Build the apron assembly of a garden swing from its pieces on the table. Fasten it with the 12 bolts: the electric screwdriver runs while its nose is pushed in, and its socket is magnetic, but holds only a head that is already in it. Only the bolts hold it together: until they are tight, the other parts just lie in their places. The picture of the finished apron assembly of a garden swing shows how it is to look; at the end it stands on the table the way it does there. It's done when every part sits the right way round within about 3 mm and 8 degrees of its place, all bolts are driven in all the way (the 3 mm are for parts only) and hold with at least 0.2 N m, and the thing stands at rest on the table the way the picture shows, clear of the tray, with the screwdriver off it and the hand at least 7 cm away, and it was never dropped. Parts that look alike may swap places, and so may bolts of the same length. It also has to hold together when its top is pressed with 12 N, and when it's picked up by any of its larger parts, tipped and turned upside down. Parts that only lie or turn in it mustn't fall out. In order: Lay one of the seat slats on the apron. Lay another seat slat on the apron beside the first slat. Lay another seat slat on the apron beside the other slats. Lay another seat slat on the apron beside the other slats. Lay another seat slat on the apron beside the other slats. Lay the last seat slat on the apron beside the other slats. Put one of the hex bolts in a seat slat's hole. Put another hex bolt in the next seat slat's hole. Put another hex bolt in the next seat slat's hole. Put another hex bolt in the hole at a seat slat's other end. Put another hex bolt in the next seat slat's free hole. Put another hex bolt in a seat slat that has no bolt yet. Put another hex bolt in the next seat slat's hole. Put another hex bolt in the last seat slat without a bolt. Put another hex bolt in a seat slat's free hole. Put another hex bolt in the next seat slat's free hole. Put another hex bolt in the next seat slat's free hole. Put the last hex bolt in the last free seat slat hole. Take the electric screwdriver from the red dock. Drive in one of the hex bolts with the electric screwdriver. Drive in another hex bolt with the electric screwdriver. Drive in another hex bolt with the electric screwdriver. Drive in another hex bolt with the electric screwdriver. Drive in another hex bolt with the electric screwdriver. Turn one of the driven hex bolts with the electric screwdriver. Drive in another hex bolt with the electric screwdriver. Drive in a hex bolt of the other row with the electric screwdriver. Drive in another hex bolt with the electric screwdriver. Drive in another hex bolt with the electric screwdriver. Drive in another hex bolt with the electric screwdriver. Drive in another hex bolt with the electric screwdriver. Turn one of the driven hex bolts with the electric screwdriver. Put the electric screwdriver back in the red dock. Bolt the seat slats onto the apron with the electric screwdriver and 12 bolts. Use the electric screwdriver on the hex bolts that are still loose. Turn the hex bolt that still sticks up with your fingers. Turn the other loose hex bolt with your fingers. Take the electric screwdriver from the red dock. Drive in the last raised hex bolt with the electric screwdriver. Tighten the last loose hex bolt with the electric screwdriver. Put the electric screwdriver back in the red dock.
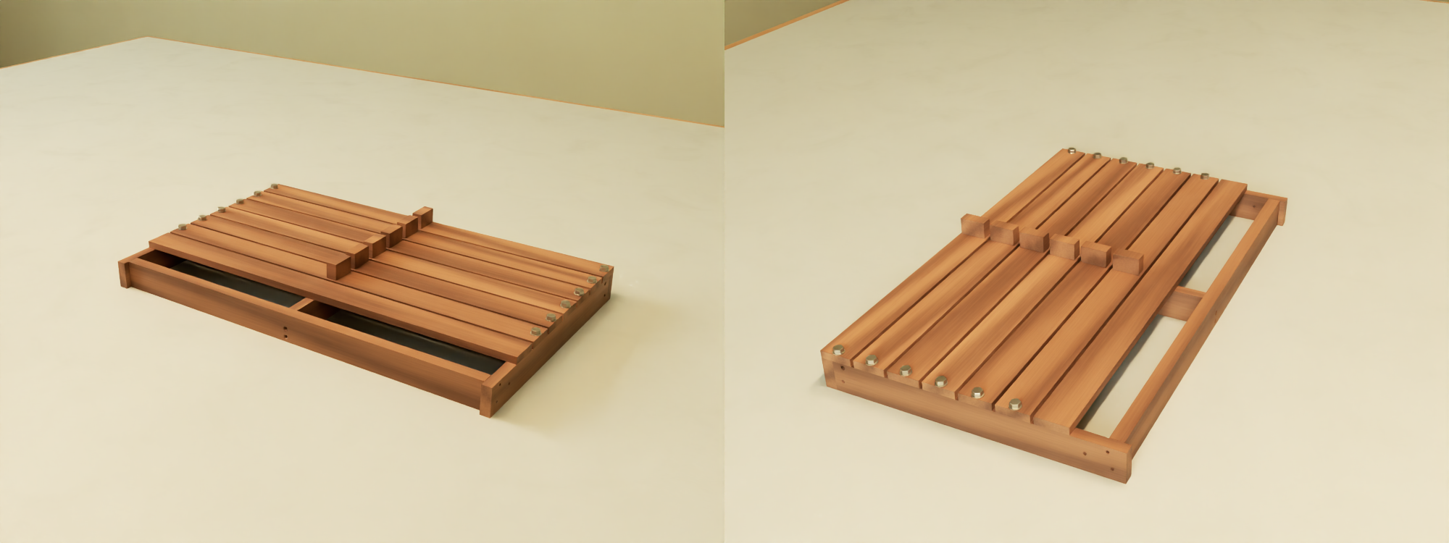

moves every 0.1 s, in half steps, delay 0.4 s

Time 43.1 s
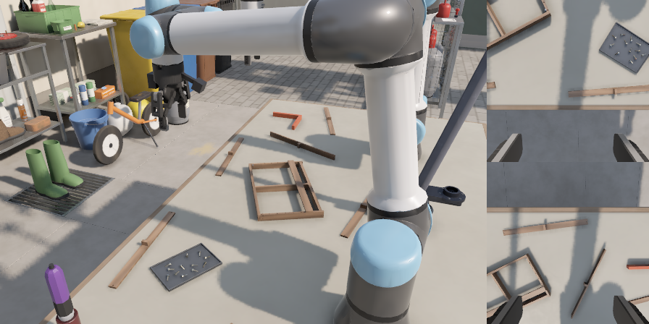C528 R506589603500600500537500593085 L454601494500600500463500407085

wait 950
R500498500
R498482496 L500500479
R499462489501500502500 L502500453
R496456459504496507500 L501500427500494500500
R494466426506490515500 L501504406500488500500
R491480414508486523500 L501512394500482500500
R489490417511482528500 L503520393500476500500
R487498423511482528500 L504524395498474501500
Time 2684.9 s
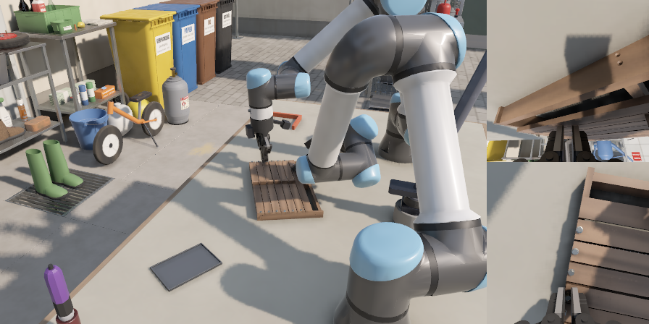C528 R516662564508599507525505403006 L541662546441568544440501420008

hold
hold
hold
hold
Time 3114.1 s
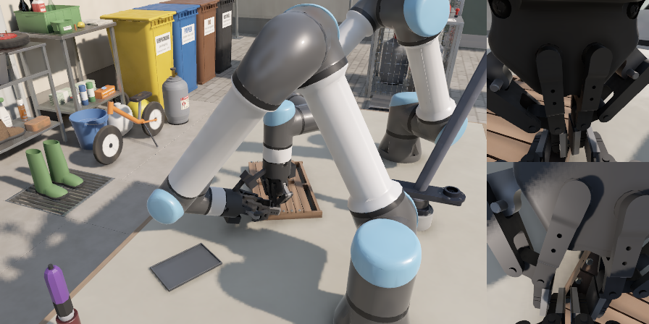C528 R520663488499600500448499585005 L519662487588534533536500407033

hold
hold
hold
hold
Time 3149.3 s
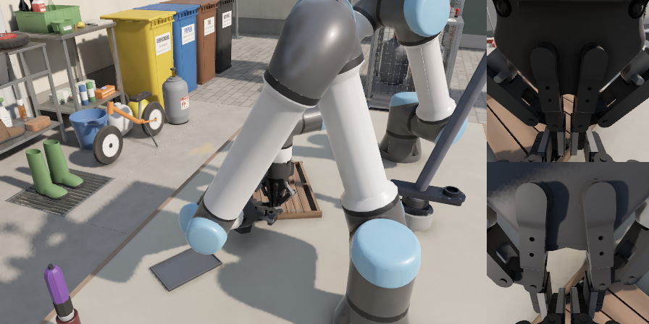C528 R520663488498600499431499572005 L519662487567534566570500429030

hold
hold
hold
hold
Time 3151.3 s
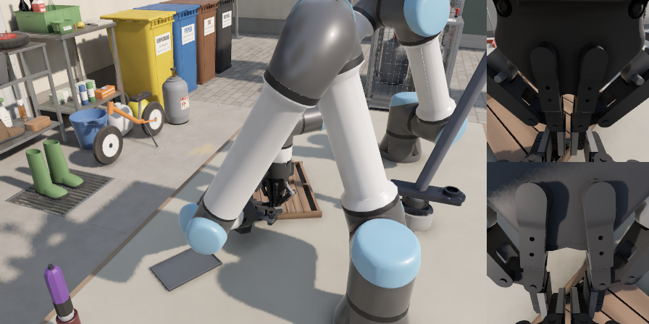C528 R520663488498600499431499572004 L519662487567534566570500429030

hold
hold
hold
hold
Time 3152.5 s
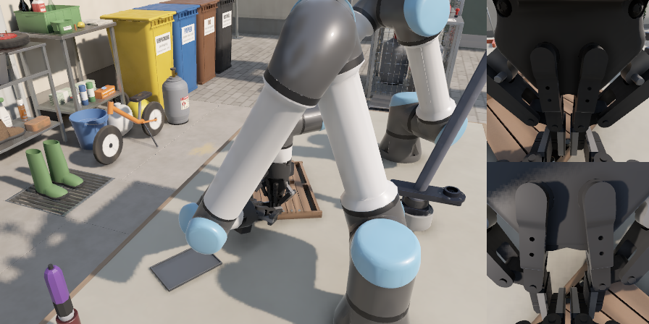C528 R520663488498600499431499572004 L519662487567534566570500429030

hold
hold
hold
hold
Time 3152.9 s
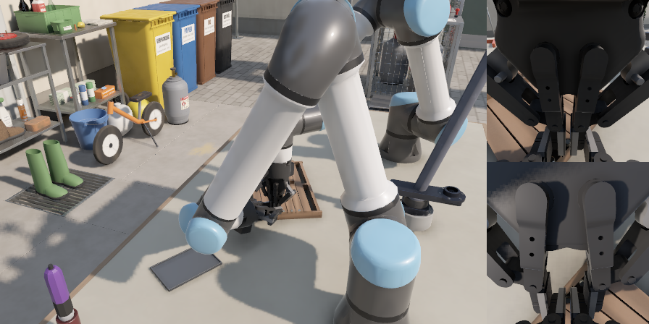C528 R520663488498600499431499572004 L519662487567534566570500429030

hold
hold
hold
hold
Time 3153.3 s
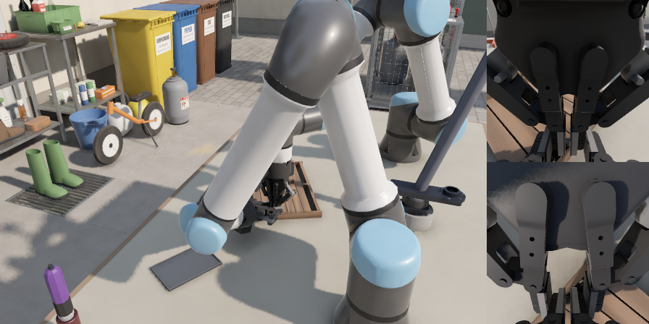C528 R520663488498600499431499572004 L519662487567534566570500429030

R506544503
R506544503501498497500
hold
R506542503501496497500
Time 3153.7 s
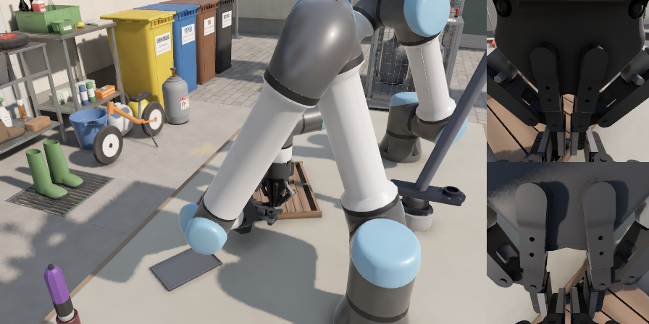C528 R520663488498600499431499572004 L519662487567534566570500429030

hold
hold
R506544503501496497500
hold
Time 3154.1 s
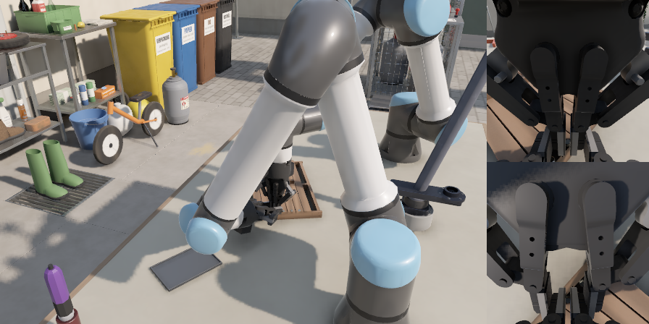C528 R520663488498600499431499572004 L519662487567534566570500429030

R506542503501494497500
hold
hold
hold
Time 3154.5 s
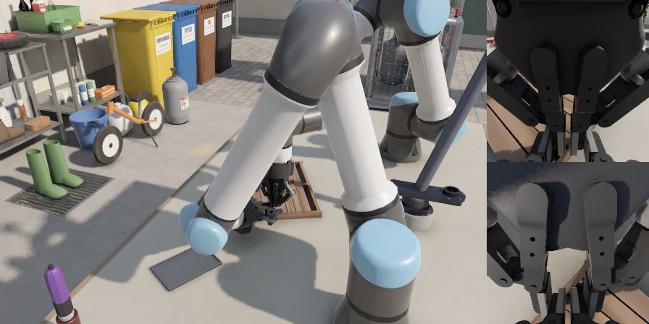C528 R520663488498600499430499571004 L519662487567534566571500429030

hold
hold
hold
hold
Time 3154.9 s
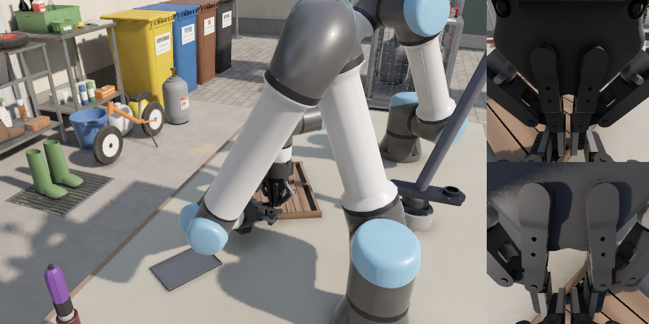C528 R520663488499600499429500571004 L519662487567534566571500429030

hold
hold
hold
hold
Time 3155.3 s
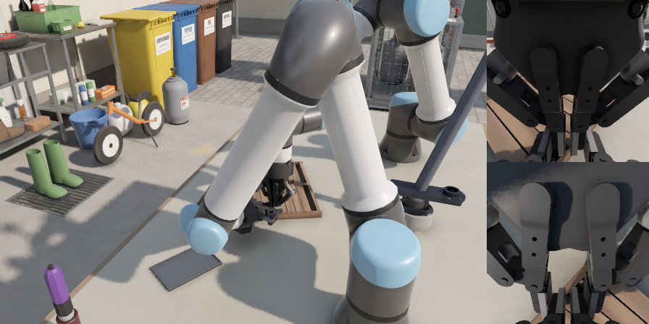C528 R520663488499600499429499570004 L519662487567534566571500429030

hold
hold
hold
hold
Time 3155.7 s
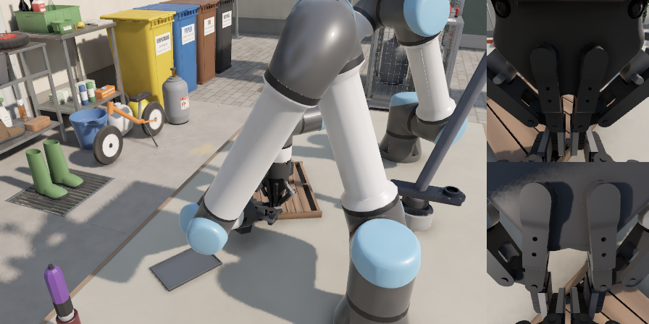C528 R520663488499600499429500570004 L519662487567534566571500429030

hold
hold
hold
hold
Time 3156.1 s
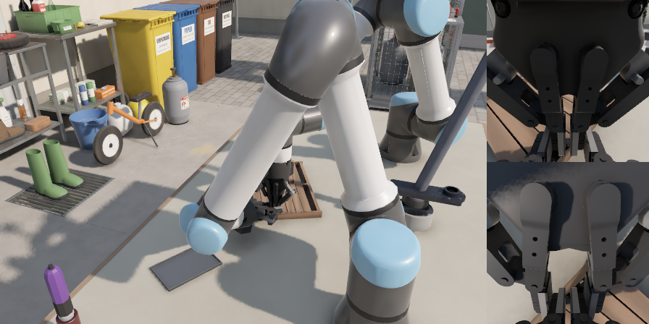C528 R520663488498600499429499570005 L519662487567534566571500429030

hold
hold
hold
hold
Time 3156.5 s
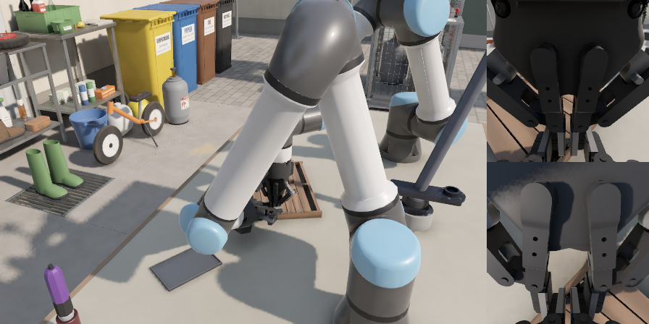C528 R520663488498600499429500570004 L519662487567534566570500429030

hold
hold
hold
hold
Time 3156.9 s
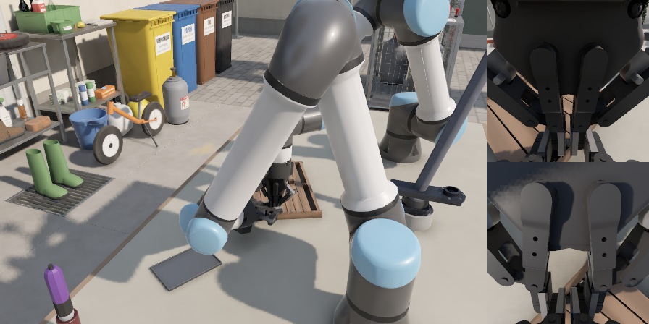C528 R520663488499600499429500570004 L519662487567534566570500429030

hold
hold
hold
hold
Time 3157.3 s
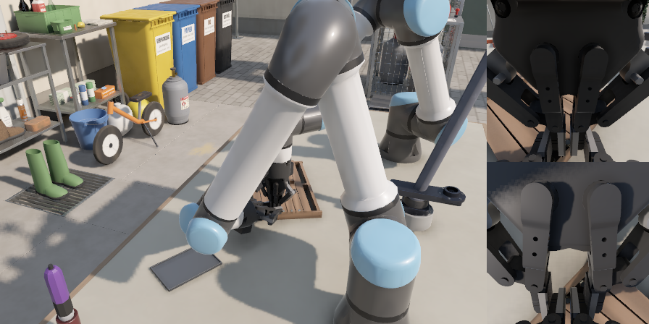C528 R520663488499600499429500570004 L519662487567534566570500429030

hold
hold
hold
hold
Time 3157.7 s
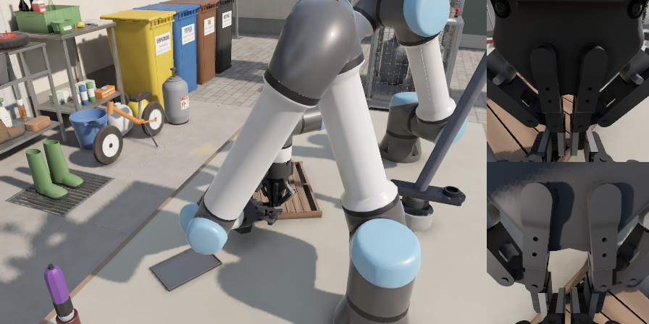C528 R520663488499600499429500570004 L519662487567534566570500429030

hold
hold
hold
hold
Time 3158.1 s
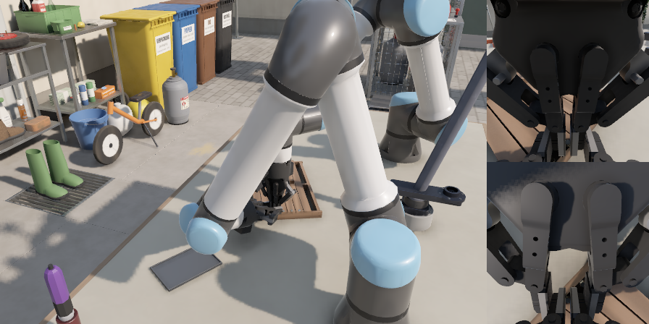C528 R520663488499600499429500570004 L519662487567534566570500429030

hold
hold
hold
hold
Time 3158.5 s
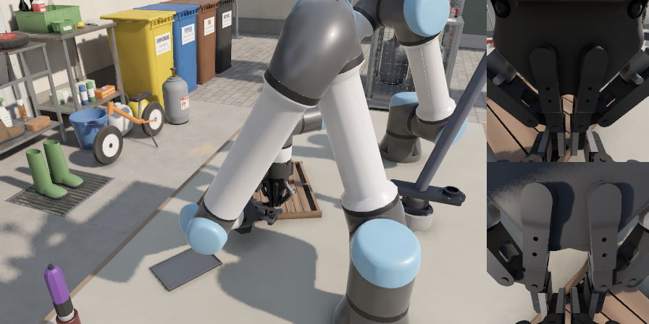C528 R520663488499600499429500570004 L519662487567534566570500429030

hold
hold
hold
hold
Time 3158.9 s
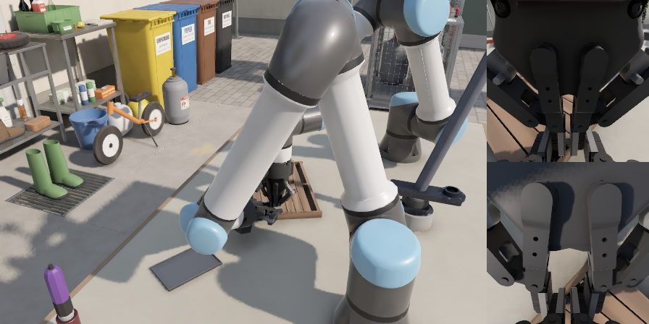C528 R520663488498600499429500570005 L519662487567534566570500429030

hold
hold
hold
hold
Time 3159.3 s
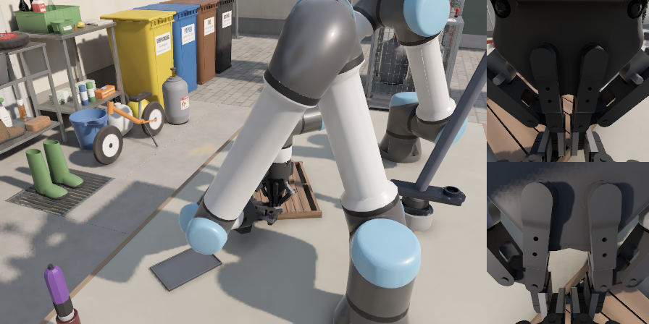C528 R520663488498600499429500570004 L519662487567534566570500429030

hold
hold
hold
hold
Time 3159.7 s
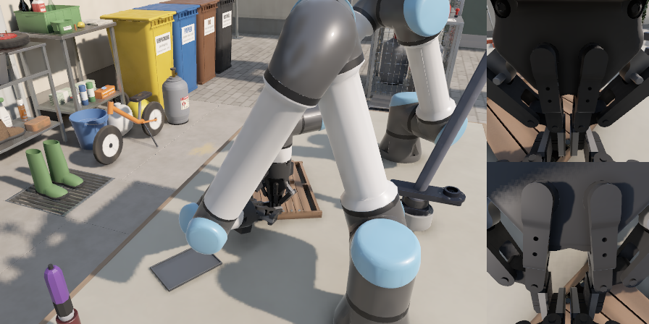C528 R520663488498600499429500570005 L519662487567534566570500429030

hold
hold
R506544503502498499500
hold
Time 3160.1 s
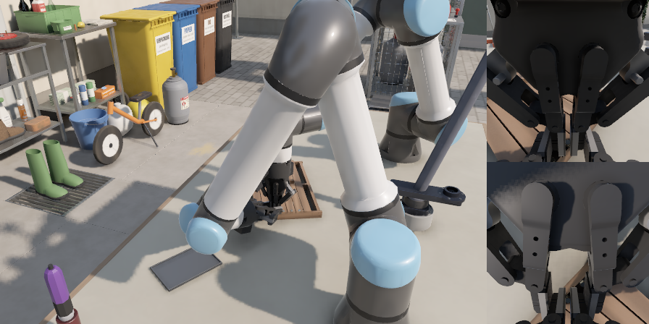C528 R520663488498600499429500570004 L519662487567534566570500429030

R506544503501496497500
R506542503
R506542503502496499500
R506542503502496499500
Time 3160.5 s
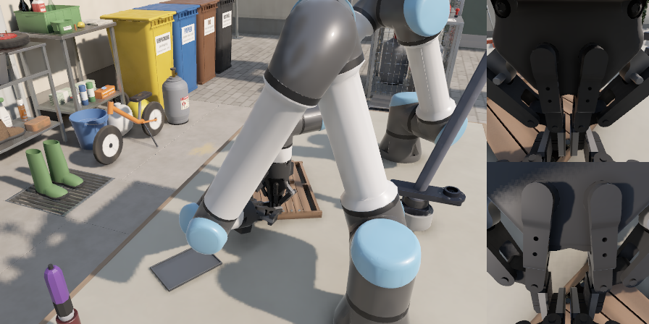C528 R520663488498600499429499570004 L519662487567534566570500429030

R506544503501494497500
hold
R506542503502494499500
hold
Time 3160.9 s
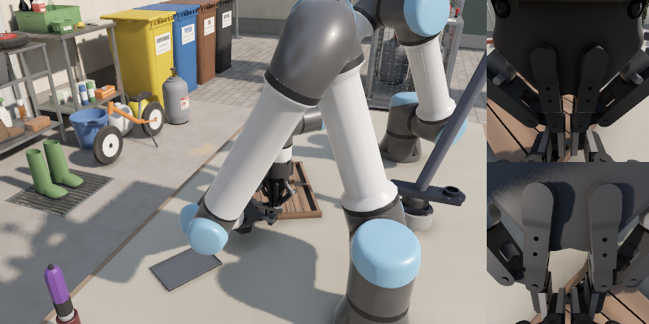C528 R520663488498600499428499569004 L519662487566534567571500429030

hold
hold
hold
hold
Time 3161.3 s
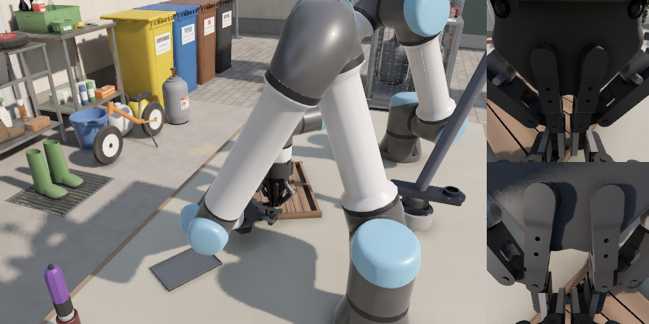C528 R520663488498600499427499568004 L519662487566534567571500429030

hold
hold
hold
hold
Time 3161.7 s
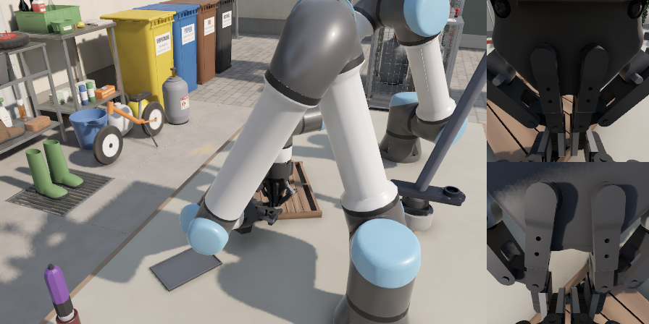C528 R520663488498600499427499568004 L519662487566534567571500429030

hold
hold
hold
hold
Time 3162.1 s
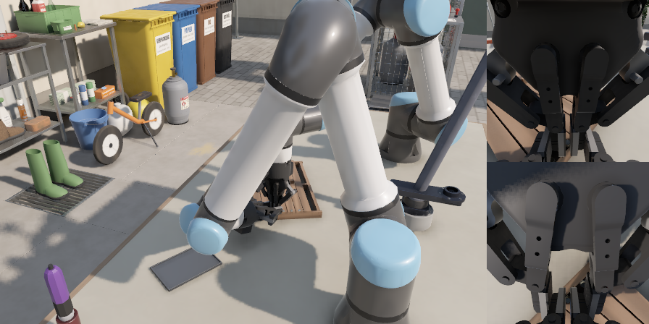C528 R520663488498600499427499568005 L519662487566534567571500429030

hold
hold
hold
hold
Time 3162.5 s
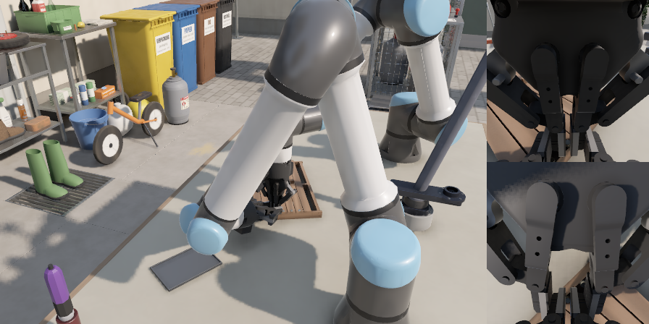C528 R520663488498600499427499568005 L519662487566534567571500429030

hold
hold
hold
hold
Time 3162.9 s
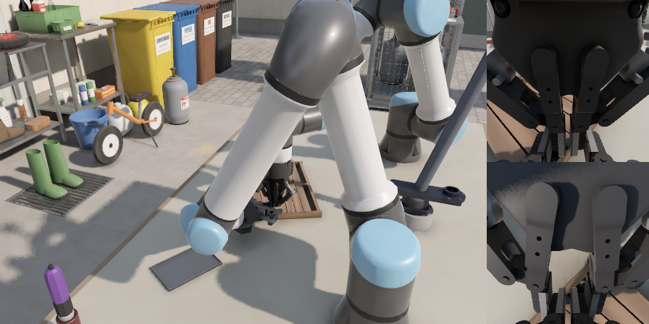C528 R520663488498600499427499568005 L519662487567534566571500429030

hold
hold
hold
hold
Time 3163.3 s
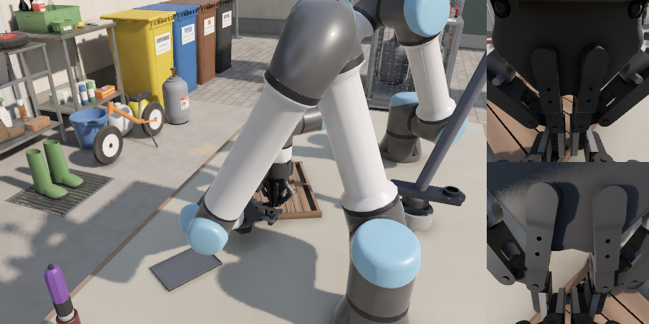C528 R520663488498600499427499568005 L519662487567534566571500429030

hold
hold
hold
hold
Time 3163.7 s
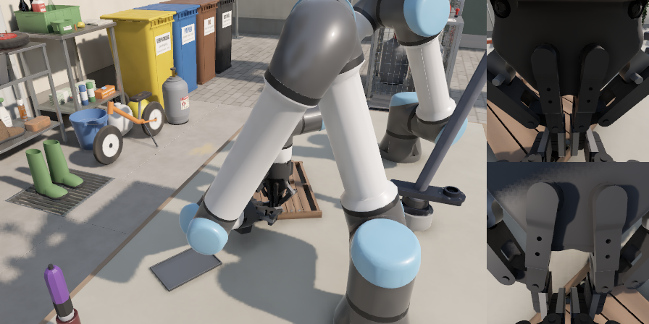C528 R520663488498600500427499568005 L519662487567534566571500429030

hold
hold
hold
hold
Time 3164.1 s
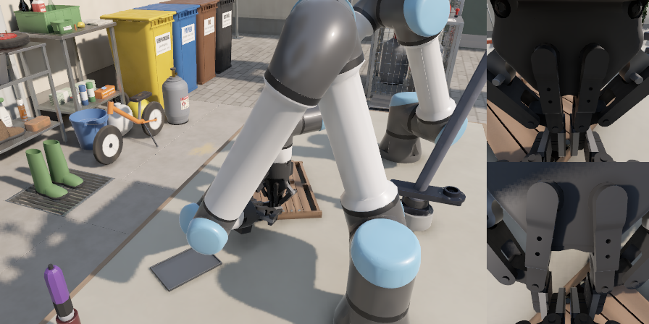C528 R520663488498600500427499568005 L519662487567534566571500429030

hold
hold
hold
hold
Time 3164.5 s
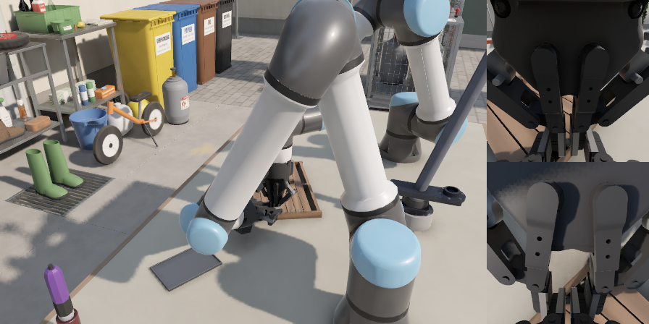C528 R520663488498600500427499568005 L519662487567534566571500429030

hold
hold
hold
hold
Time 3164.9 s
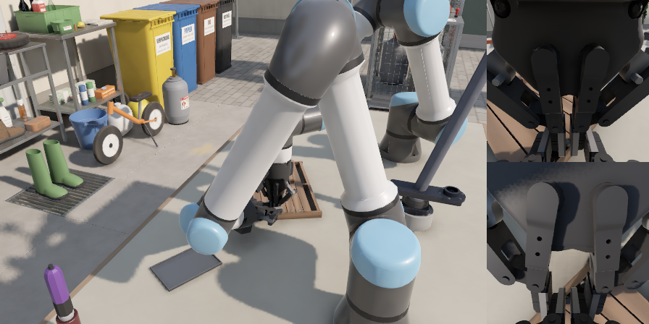C528 R520663488498600500427499568005 L519662487567534566571500429030

hold
hold
hold
hold
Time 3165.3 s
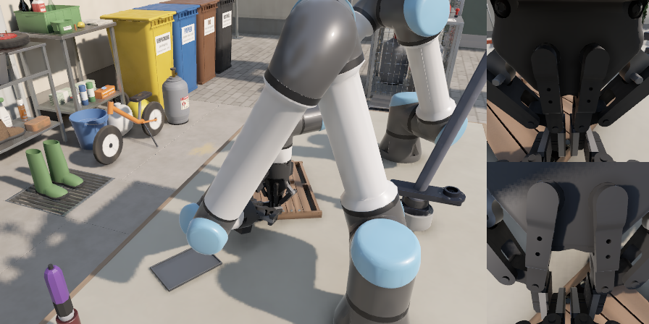C528 R520663488498600500427499568005 L519662487567534566571500429030

hold
hold
hold
hold
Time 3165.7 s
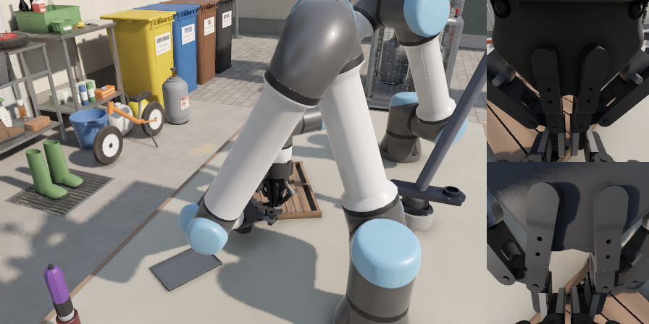C528 R520663488498600500427499568005 L519662487567534566571500429030

hold
hold
hold
hold
